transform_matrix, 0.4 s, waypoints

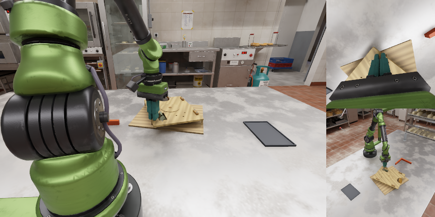R 312 -100 58, -1 0 -100, 45 89 -1, 6. Camera -174 -122 314, 90 -2 -43, -3 -100 -1
matrix: -0.892 0.453 -0.008 0.312 0.453 0.892 -0.005 -0.100 0.005 -0.008 -1.000 0.058; gripper: 0.006

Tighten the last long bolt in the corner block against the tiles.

matrix: -0.460 0.888 -0.005 0.315 0.888 0.460 -0.002 -0.098 0.000 -0.006 -1.000 0.059; gripper: 0.004
